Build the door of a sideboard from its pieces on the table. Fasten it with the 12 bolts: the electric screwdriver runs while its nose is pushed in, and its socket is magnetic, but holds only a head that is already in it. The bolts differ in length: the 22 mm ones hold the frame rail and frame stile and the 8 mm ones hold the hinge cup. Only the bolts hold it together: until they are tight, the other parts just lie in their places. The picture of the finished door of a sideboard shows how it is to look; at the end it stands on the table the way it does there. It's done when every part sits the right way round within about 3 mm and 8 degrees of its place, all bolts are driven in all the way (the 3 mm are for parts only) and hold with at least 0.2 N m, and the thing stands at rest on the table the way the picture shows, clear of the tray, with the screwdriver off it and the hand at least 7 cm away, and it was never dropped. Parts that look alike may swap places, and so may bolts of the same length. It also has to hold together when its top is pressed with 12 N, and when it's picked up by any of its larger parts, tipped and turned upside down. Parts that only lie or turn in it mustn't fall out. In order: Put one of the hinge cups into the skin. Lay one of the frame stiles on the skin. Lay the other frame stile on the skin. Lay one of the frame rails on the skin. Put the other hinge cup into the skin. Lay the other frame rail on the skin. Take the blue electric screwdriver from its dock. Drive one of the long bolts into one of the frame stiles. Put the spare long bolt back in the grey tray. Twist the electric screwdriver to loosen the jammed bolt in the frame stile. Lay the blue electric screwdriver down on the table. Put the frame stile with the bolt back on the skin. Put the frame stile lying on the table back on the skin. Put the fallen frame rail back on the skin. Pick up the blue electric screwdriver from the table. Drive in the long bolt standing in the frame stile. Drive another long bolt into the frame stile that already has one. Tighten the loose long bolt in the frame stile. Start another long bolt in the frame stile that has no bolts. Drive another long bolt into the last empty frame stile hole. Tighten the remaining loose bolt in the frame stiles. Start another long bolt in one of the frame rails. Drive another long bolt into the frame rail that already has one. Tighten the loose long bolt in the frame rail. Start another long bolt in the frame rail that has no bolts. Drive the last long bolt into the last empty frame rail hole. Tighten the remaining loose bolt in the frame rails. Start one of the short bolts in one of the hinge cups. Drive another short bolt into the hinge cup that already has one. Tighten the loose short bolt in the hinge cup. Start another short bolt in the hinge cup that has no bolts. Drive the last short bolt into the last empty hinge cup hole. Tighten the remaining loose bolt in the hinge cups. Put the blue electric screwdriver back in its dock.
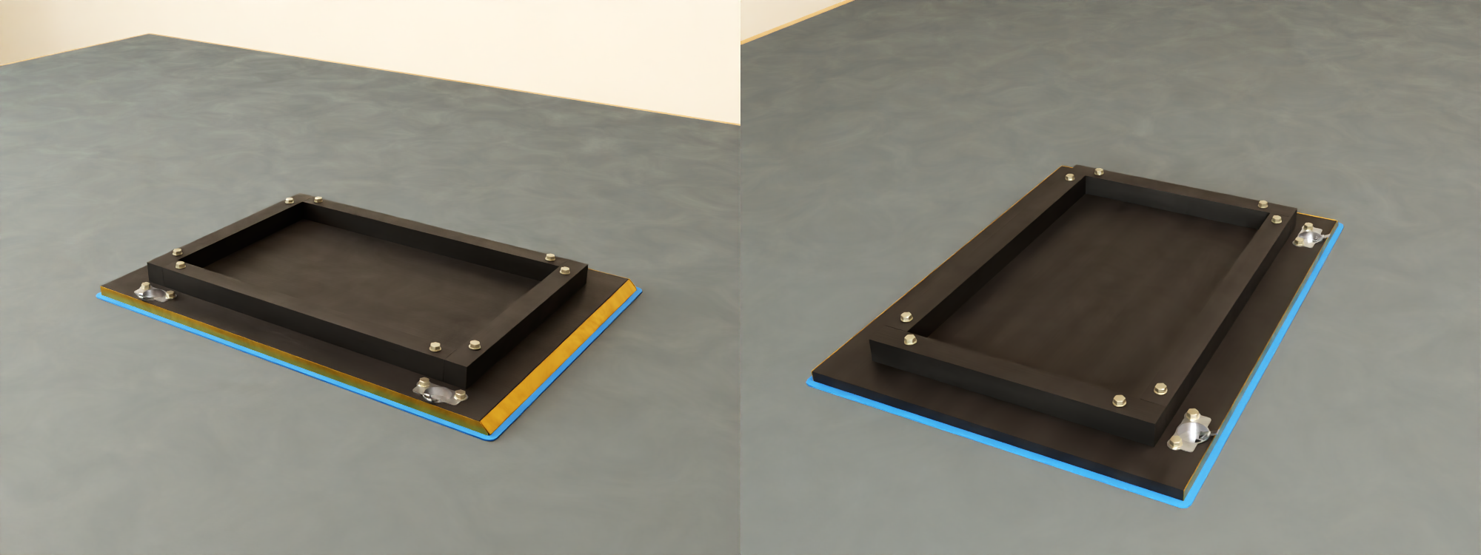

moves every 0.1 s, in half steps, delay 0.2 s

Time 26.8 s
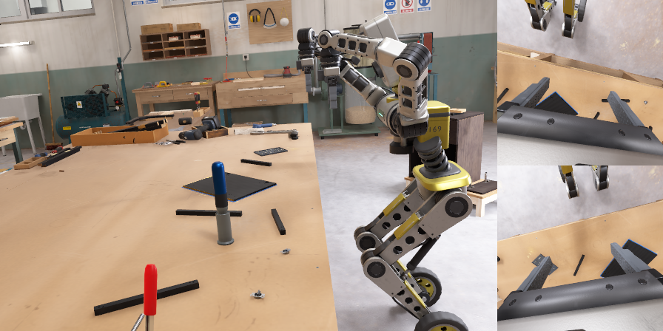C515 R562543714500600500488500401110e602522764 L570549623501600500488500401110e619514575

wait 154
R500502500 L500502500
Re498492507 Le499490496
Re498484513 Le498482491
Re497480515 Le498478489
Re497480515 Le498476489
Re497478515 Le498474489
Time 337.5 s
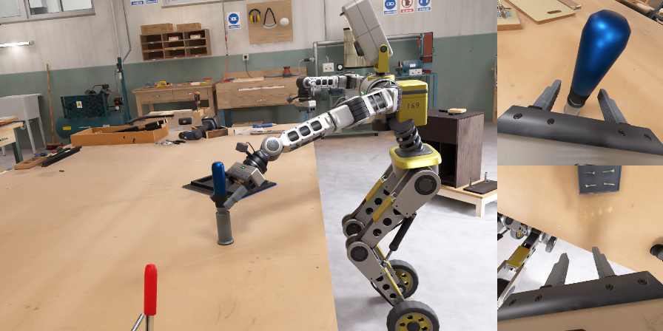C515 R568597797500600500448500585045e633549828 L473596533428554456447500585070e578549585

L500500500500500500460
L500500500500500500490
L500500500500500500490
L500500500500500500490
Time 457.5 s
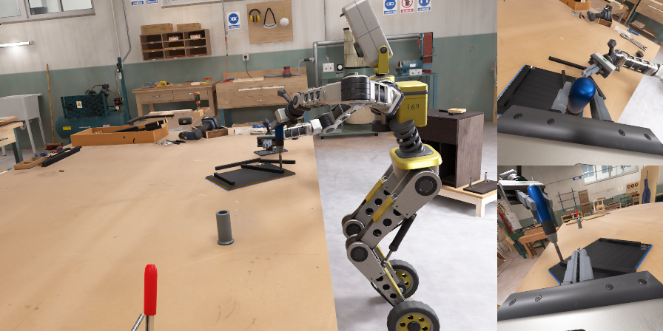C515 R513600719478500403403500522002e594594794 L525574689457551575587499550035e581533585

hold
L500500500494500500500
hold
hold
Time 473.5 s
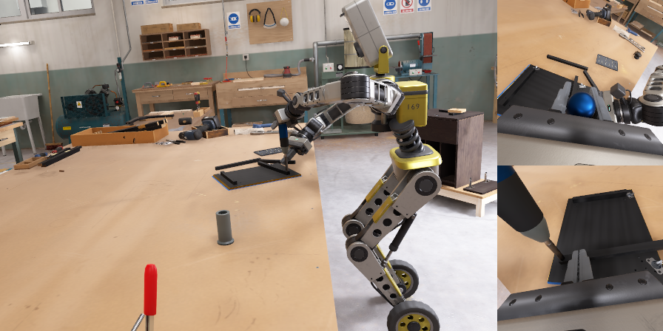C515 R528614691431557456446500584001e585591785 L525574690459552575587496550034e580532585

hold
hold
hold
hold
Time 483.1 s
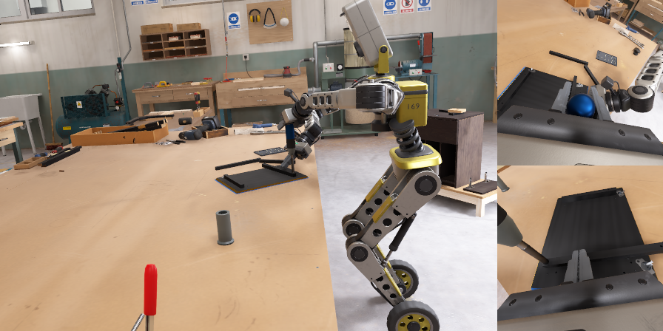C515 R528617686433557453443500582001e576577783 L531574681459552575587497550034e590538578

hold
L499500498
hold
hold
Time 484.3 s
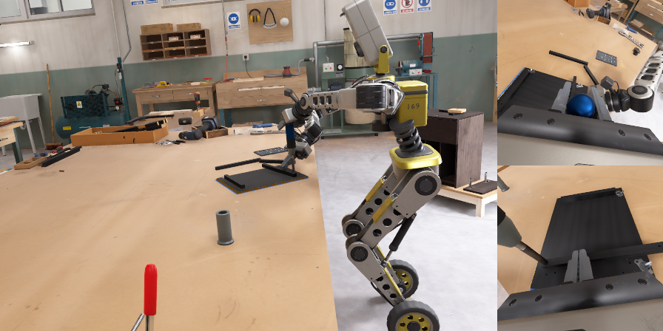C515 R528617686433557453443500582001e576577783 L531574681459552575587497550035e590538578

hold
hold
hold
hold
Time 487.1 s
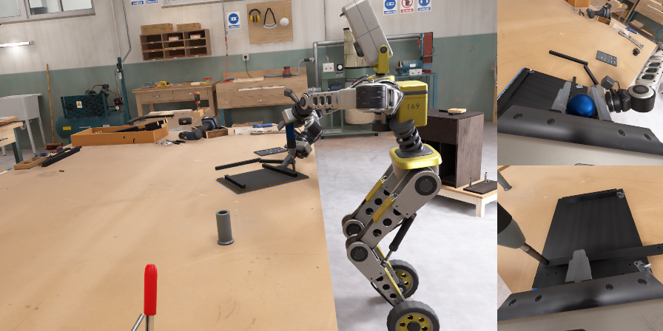C515 R528616685434558452440500580000e575576783 L531574681459552575587496550035e590538578

R518500466502468496500
R516502473503472497500
R513504478502478499500 L499498498
R508508488
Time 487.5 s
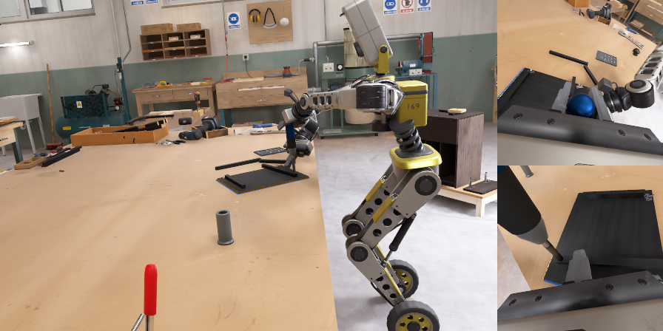C515 R532615679448561440425500566000e573570782 L531574681459552575586496550035e590538578

R505510496499494498500
R503512500e499496498 L497500500
R500512500
R500508500
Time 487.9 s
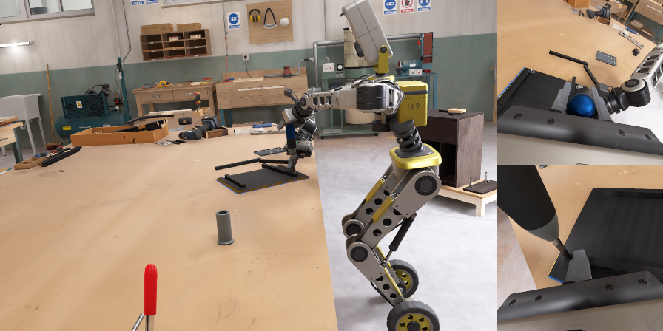C515 R534616676455561435418500557000e572568781 L531574681459551575587497550034e590538578

hold
hold
hold
hold
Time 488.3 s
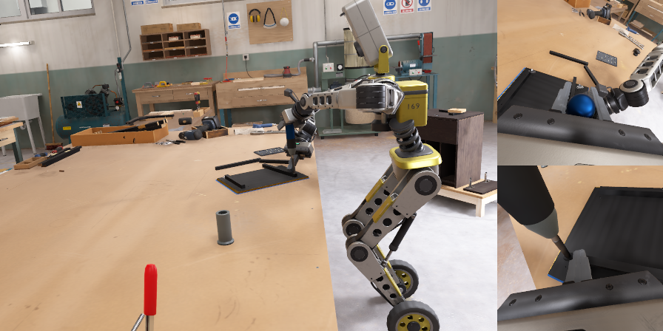C515 R534617675455561435418500557000e571568781 L531574681458551575586497550034e590538578

hold
R498508501
R498512501
R500518503
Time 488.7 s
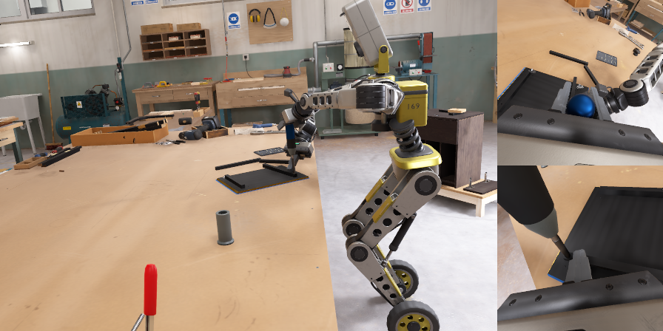C515 R534617676455561435418500557000e571568781 L531574681459552575587497550034e590538578

R500524503 L499498498
R501530504
R501534504
R502536506
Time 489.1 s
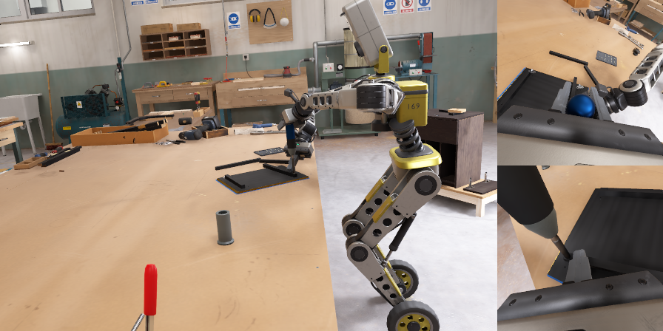C515 R534617675455560434418500557000e572569781 L531574681459551575587497550035e590538578

R502540506
R502542506 L497500500
hold
R502544506
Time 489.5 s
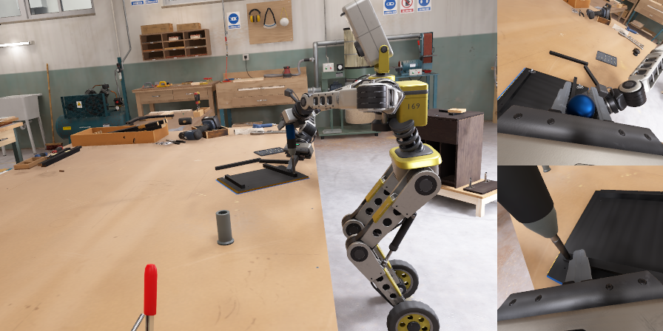C515 R534617675454558433417500556000e572570781 L531574681458551575587497550034e590538578

hold
hold
R502546509
hold
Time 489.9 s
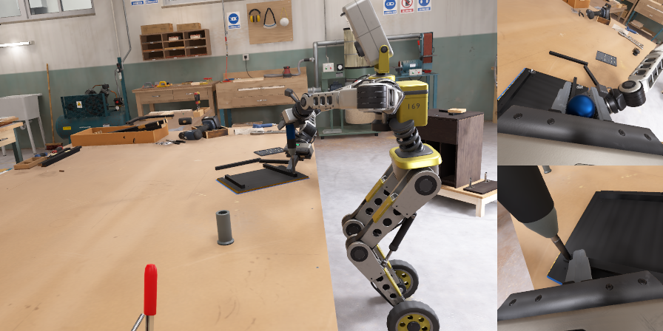C515 R534617675454557432417500556000e573571781 L531573681458551575587497550035e590538578

hold
hold
hold
hold
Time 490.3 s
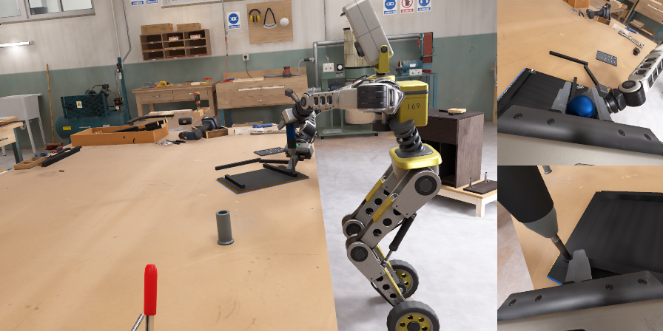C515 R534617675454557432417500556000e573571781 L531574681458551575587498550035e590538578

hold
hold
hold
hold
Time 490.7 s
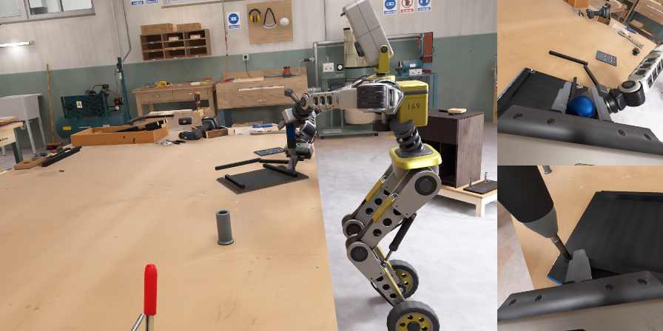C515 R534617675454557432417500556000e573571781 L531574681459551575587497550034e590538578

hold
L496502501498500504516
hold
hold
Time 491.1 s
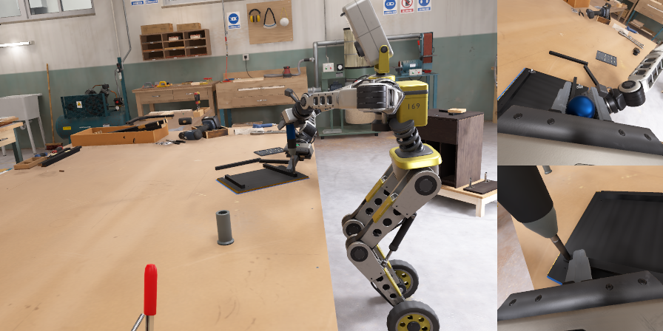C515 R534617675454557432417500556000e573571781 L531574681459551575587497550035e590538578

hold
L496502495
L499504493499502498500
R504546507 L504508489499506498500
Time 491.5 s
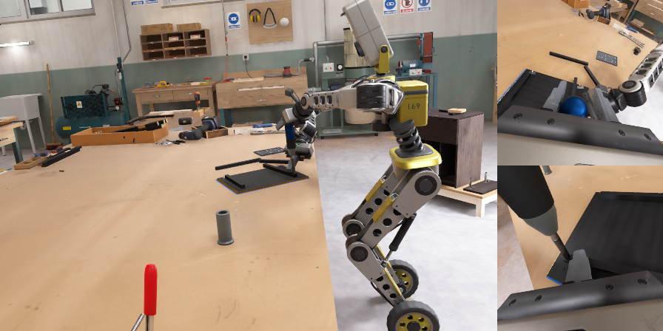C515 R533617675453556432417500556000e573572781 L531574681458551575587499549051e590538578

L513512481496514498500
L520516472496520498500
L522520470496524498500
L522526473496526498500
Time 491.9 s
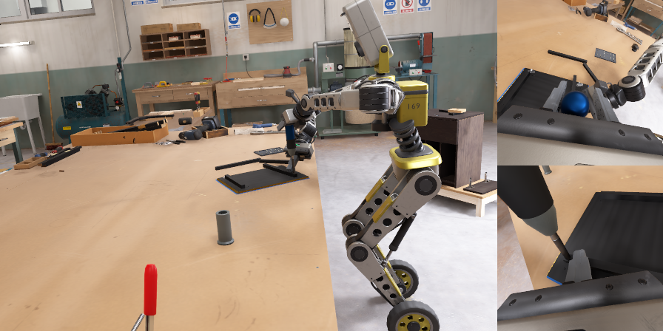C515 R534617675454557432417500556000e573571781 L533575679462553576589500545051e592540577

R502544506 L516530481497524497500
L509536489499522498500
L503542497499522498500
R502544509 L500544500499520498500
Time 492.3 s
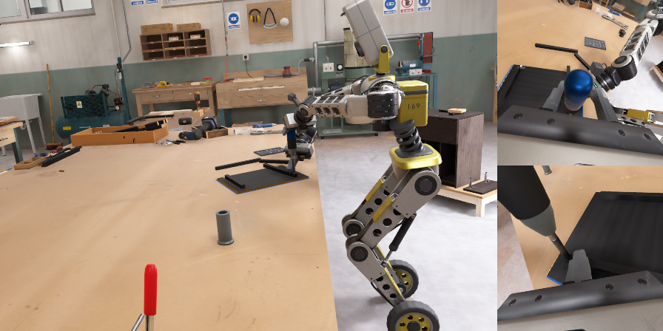C515 R533617675453557432417500556000e573571781 L538579674476555580596499529051e597544574

L500542500500518500500
L502536499500516500500
L500526500500512500500
L497516500
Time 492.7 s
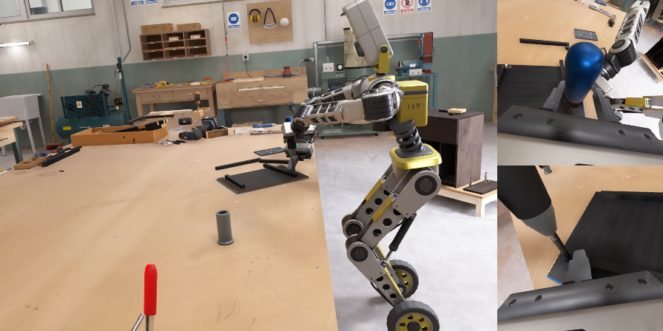C515 R534617675454557432417500556000e573571781 L538586673487555583599499516051e593546575

L497510500499504498500
hold
hold
L497502500500498500460
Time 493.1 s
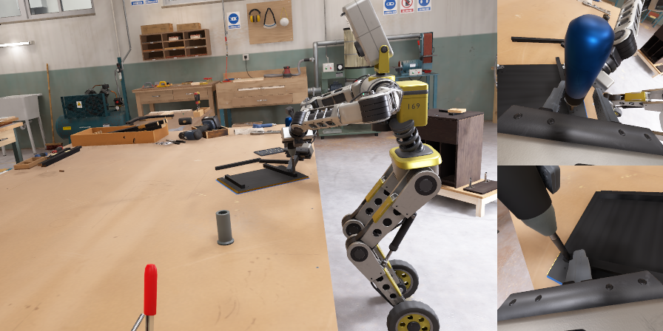C515 R534617675454557432417500556000e573571781 L539590673493555583600500509051e591546576

L497502500500498500460
L497502500500500500460
L504502502500502500490
L504502502498502501490
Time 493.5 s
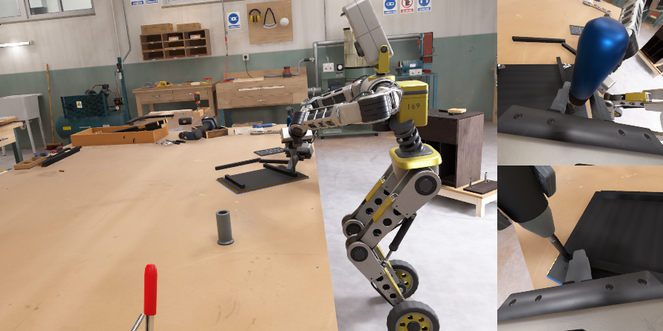C515 R534617675454557432417500556000e573571781 L538591673492555583600500509036e591546576

L504502502498502501490
hold
hold
hold
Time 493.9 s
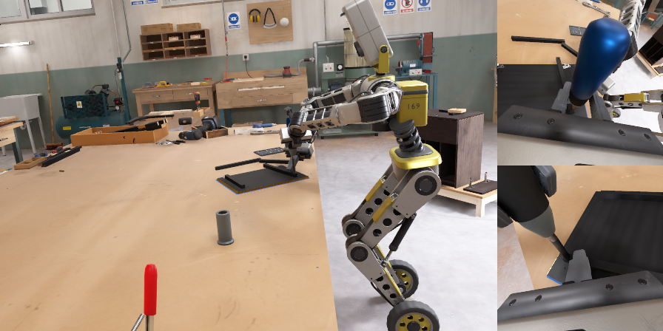C515 R534617675454557432417500556000e573571781 L538590673493554584600498509034e591546577

L506504500497502503500
hold
hold
hold
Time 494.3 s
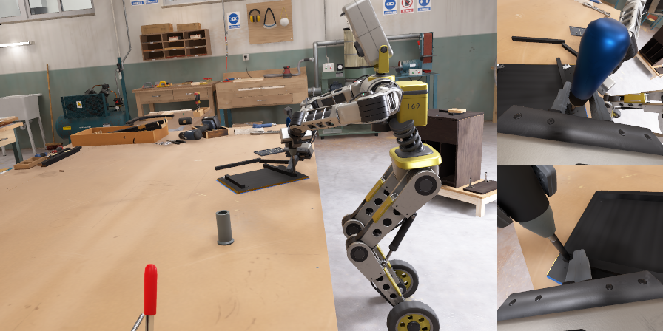C515 R534617675454557432417500556000e573571781 L538590673493554584600498510034e591546576

L504502499
hold
hold
hold
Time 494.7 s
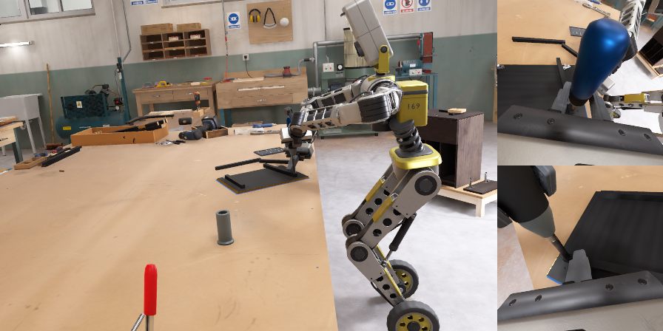C515 R534617675454557432417500556000e573571781 L538590673493554584600498510035e591546576

hold
L504504502
hold
hold
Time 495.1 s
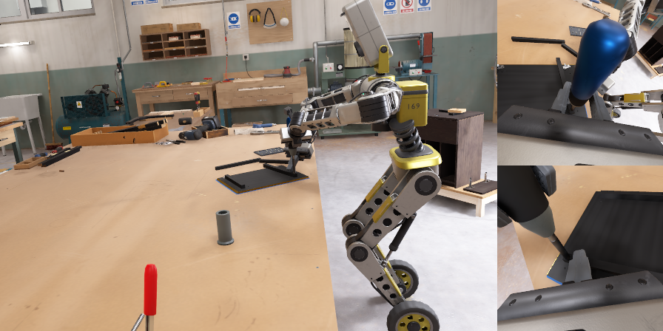C515 R534617675454557432417500556000e573571781 L538590673493554584600498509034e591546576

hold
hold
hold
hold
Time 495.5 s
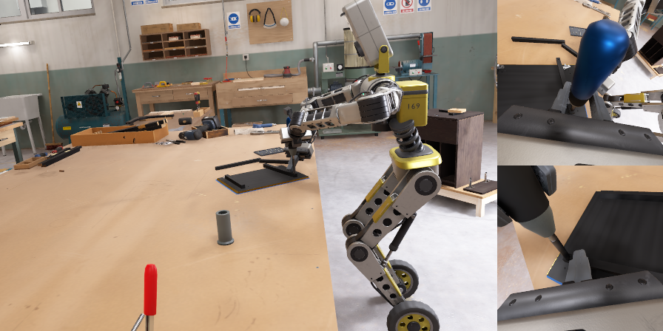C515 R534617675454557432417500556000e573571781 L538590673493554584600498510035e591546577

L506504500
hold
hold
hold
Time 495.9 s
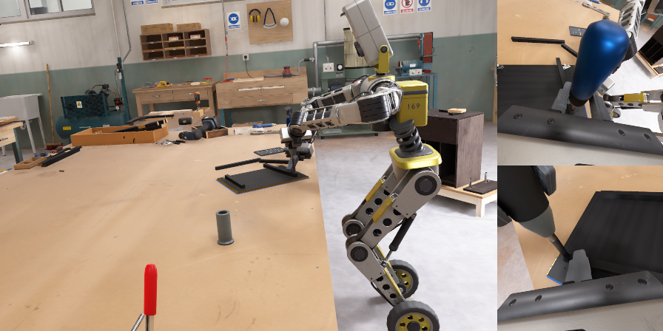C515 R534617675454557432417500556000e573571781 L538590673493554584600498509034e591546577

L506506500
L504504499
hold
hold
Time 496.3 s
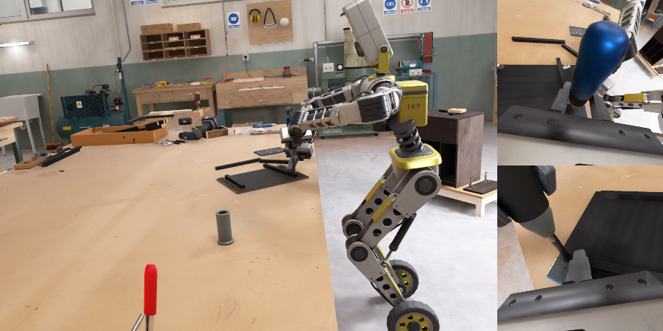C515 R534617675454557432417500556000e573571781 L538590673493554584600498510035e591546576

hold
hold
hold
hold
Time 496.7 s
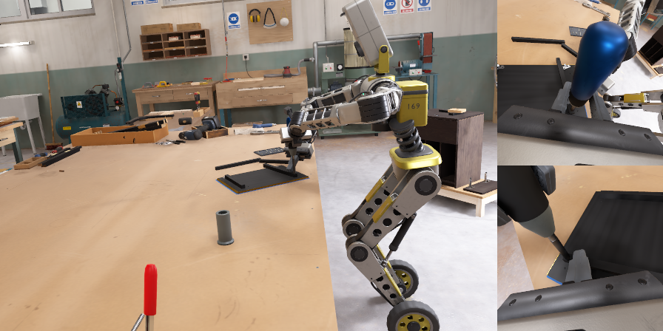C515 R534617675454557432417500556000e573571781 L538590673493554584600498509035e591546577

hold
hold
hold
hold
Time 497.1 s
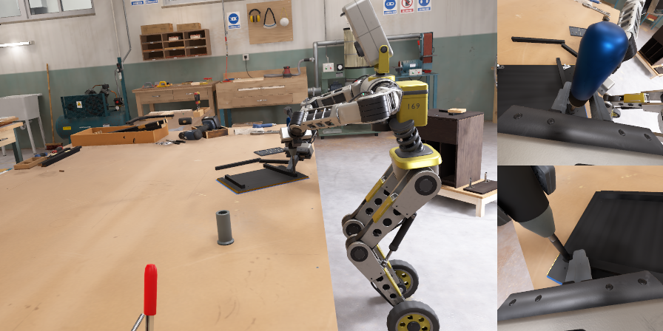C515 R534617675454557432417500556000e573571781 L538590673494554584600498509035e591546577

hold
hold
hold
hold
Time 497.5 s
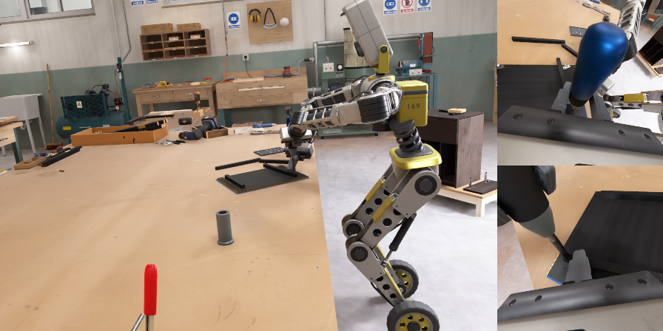C515 R534617675454557432417500556000e573571781 L538590673493554584600498510034e591546577

hold
hold
hold
hold
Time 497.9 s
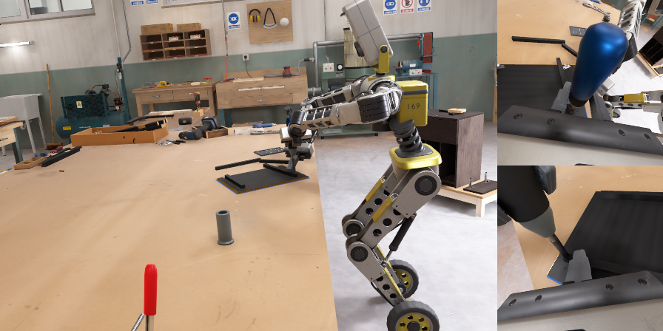C515 R534617675454557432417500556000e573571781 L538590673493554584599498510035e591546577

L506508500
L504506499
hold
hold
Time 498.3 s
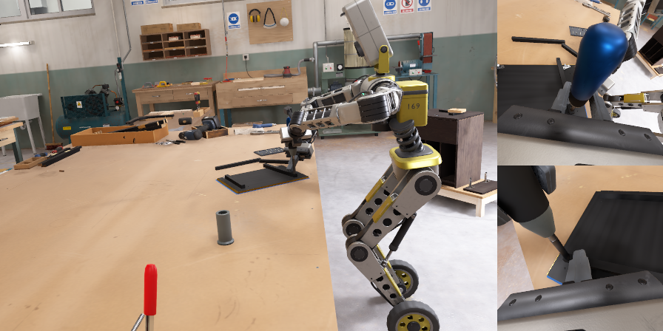C515 R534617675454557432417500556000e573571781 L538590673493554584600498510035e591546577

hold
L504502499
L504496499
L504492499
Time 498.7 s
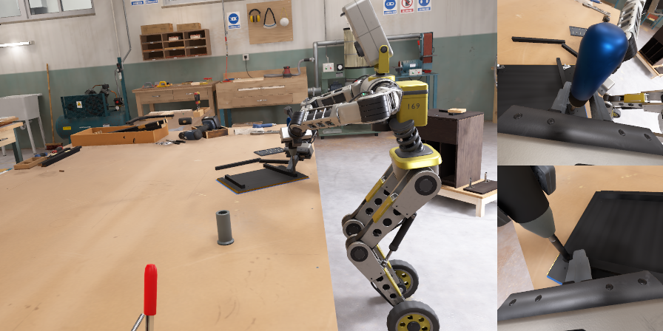C515 R534617675454557432417500556000e573571781 L538590673493554584600498510035e591546576

L504486499
L506482500
L504478499
hold
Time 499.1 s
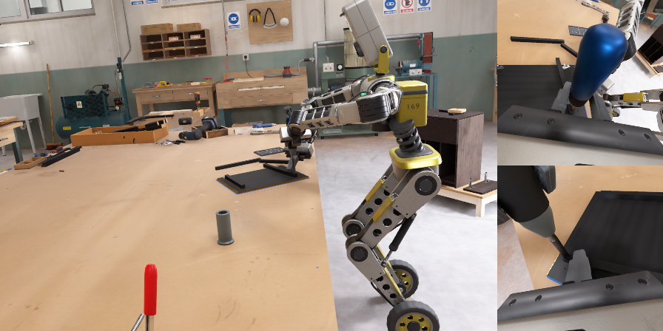C515 R533617675454557432417500556000e573571781 L538590673494554584600498508034e591546577

L504476499
hold
L506478500500502503500
L504478499
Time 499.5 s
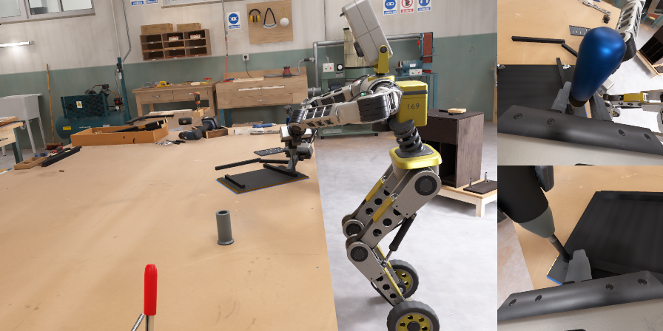C515 R533617675454557432417500556000e573571781 L538589673493555583600498509035e591546577

L504478499500502500500
L503480497
L500480497502502499500
L502478496504502499500
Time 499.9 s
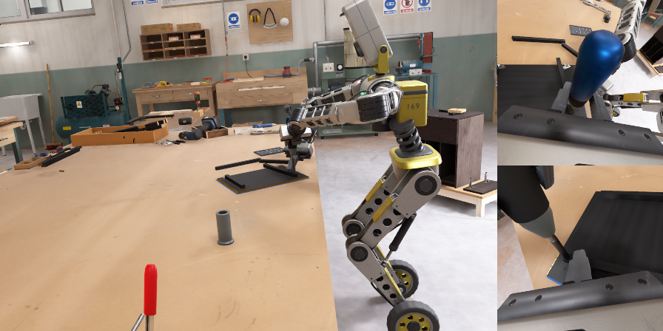C515 R533617675454557432417500556000e573571781 L538589673493556583600498510035e591546577

L503478495506502500500
L505478493507500502500
L508476493507500505500
L508476493507502505500
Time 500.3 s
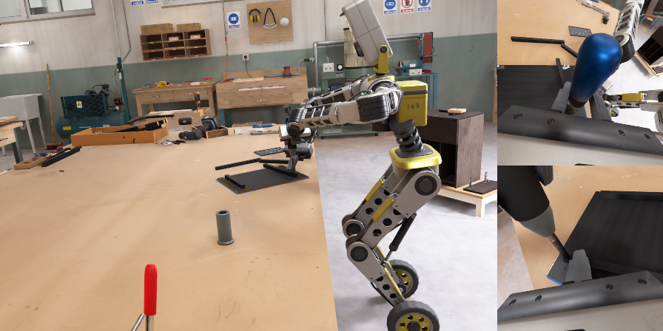C515 R533617675454557432417500556000e573571781 L537588673494555584600497509035e591546577

L509476495505502509500
L513476497504502510500
L513478499501502513500
L514478501498504513500
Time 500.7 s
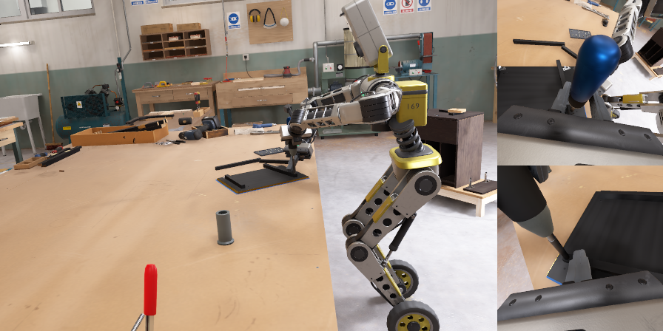C515 R533617675454557432417500556000e573571781 L538588672493553585600498509035e593546576

L514478504495504512500
L511478506491502511500
L504480507490502506500
R502546509 L494480508490502504500
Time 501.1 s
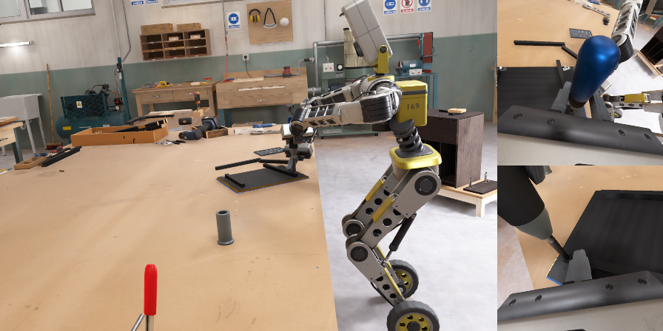C515 R533617675454557432417500556000e573571781 L539587673492555583600501509034e593546576

R499544508 L490480506491500502500
L488478505494500500500
L484478503499500496500
L484476500500500494500
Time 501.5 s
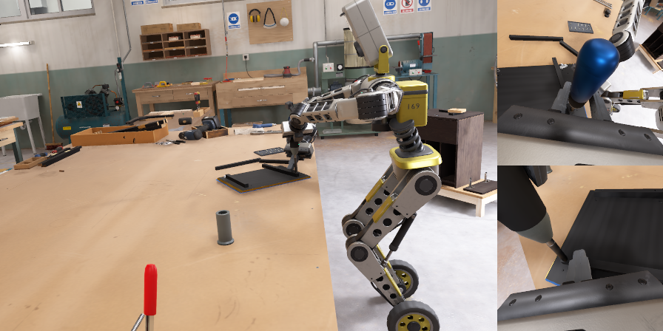C515 R534617675454557432417500556000e573571781 L539587675494561579600499509034e590544577

L485474497506500495500
L485476492512500495500
L487474488516496494500
L490474485520496499500
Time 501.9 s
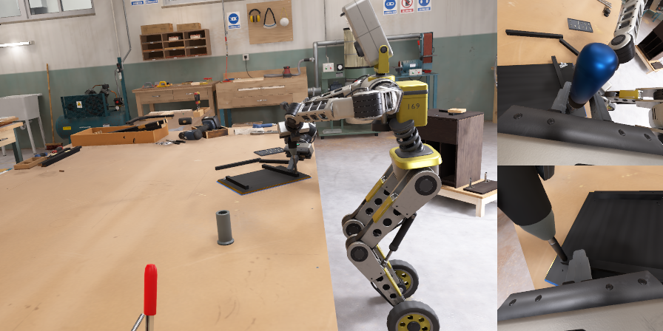C515 R534617675454558432417500556000e573571781 L537587674499561580599492508034e587544579

L497476484522496504500
L503476485521496509500
L505478485517498514500
L511478488513498518500
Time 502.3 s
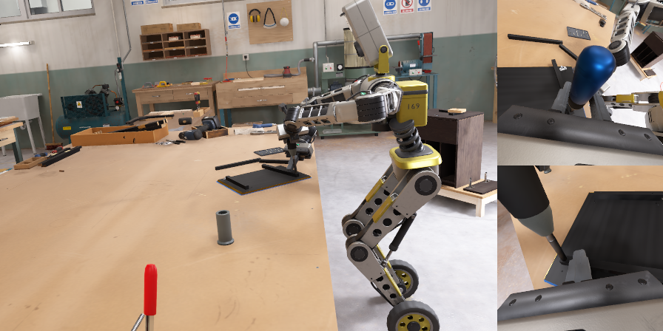C515 R533617675454557432417500556000e573571781 L537586672499554584599490508034e590546577

L512482492506498522500
L513482497498498523500
L513484502493502519500
L511486506486502520500
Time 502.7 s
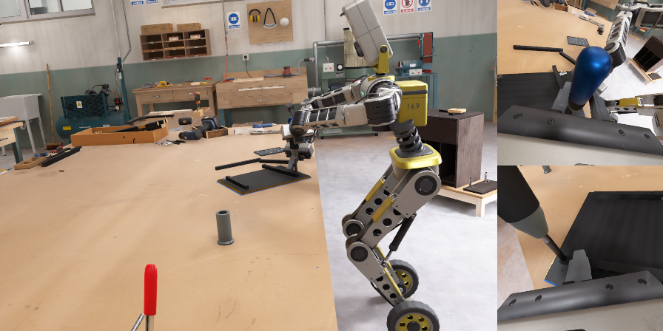C515 R534617675454557432417500556000e573571781 L539584671492546588600499509034e596548574

L509488511480502517500
L506488513478502511500
L502490514478502506500
R500546506 L491492511480500499500
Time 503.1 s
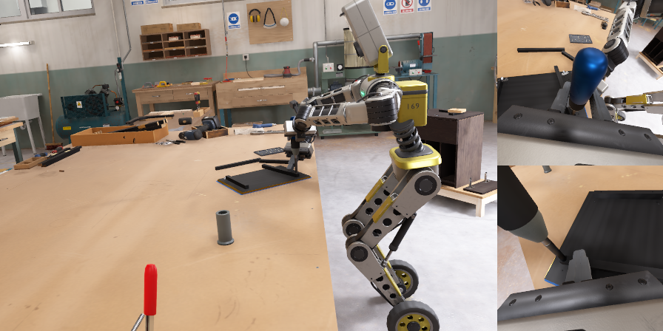C515 R534617675454558432417500556000e572570781 L541584673489551585599506510036e596547574

R500544506 L487490509483502493500
L482488507488500489500
L480488504495500488500
L479482500504500489500
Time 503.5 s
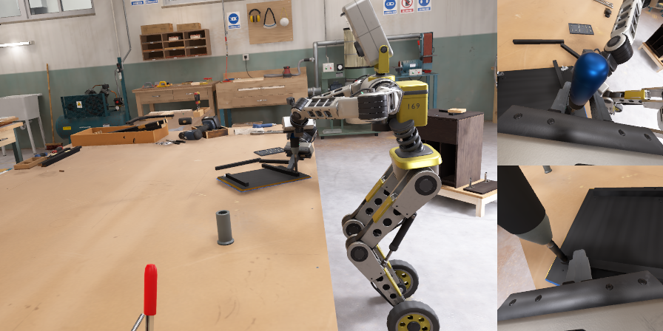C515 R534617675454558432417500556000e573570781 L540584675492562578600501509035e590544577

L483480496509500489500
R501542507 L485478492515500493500
L488476486520498493500
L493476482524498497500
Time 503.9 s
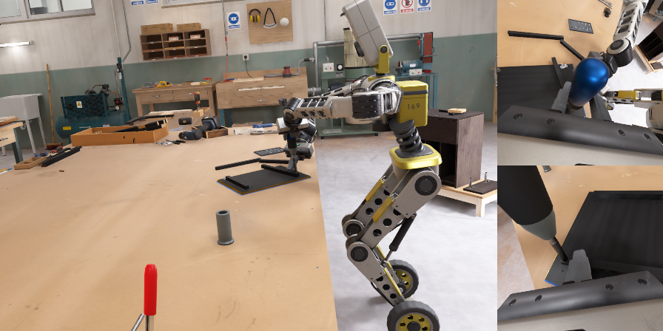C515 R534617675454558433417500556000e572570781 L537583675498562578599491509035e586544579

L500478482524498503500
L507478483521498509500
L511482485517500514500
L511480491509498516500
